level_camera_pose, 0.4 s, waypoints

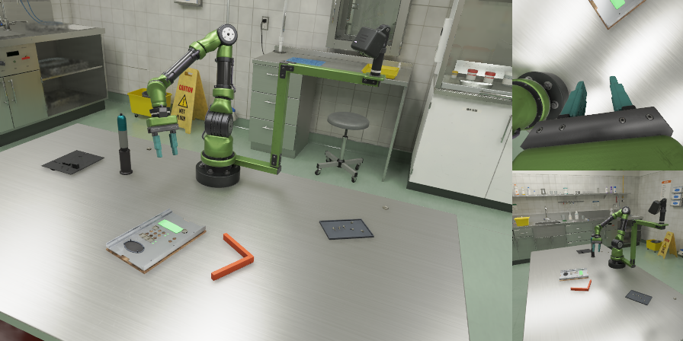R -265 558 1220, 20 92 -34, -86 0 -50, 44. Camera 703, 3 44 90, 100 -7 0
R434640555520592466414500450044

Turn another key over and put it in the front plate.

R421639590517582446404500471044
